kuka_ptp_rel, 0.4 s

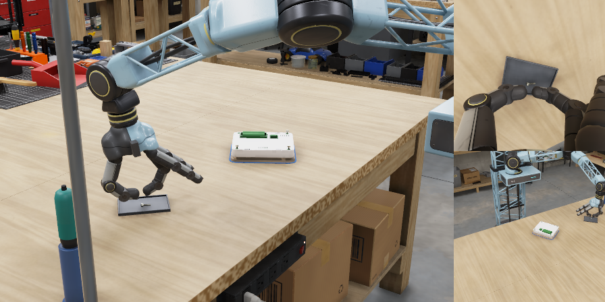R joints -65 77 -59 72 58 70 123, 712 442 33, -6 -14 -99, -47 -87 15, 8, tips 0 -16 158, 30 125 157, 0 15 160, -30 125 157. Torso joints 504. Camera -187 1253 602, 59 -72 -36, -78 -63 -1

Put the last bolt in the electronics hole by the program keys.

PTP_REL {A1 -0.87, A2 -2.95, A3 2.88, A4 4.05, A5 -2.36, A6 -6.35, A7 -24.39}
GRIP(7.1)
